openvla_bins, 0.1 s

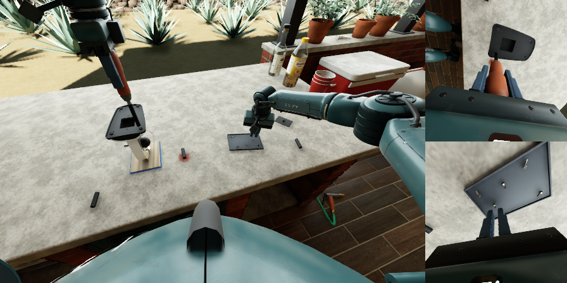R 184 -34 713, 4 55 83, -98 -15 14, 10. L -228 -152 390, 0 69 73, -26 -70 66, 34. Base. Camera 528, 0 -68 -73

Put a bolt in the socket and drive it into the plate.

128 128 128 128 128 128 23 128 128 128 128 128 128 0 128 128 128
